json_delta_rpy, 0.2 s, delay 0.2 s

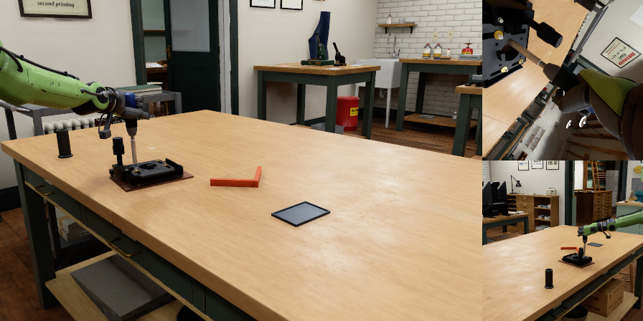R 469 -293 204, 81 -57 -13, 55 82 -16, 0, tips 36 62 104, 20 35 72, 5 33 72, -9 29 68. Base. Camera -475 -916 389, 89 34 -29, 36 -93 -1

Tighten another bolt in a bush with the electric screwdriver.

{"arm": {"position": {"x": 1.0, "y": -1.3, "z": -6.6}, "rotation": {"roll": 0.0, "pitch": 0.3, "yaw": -0.2}}}
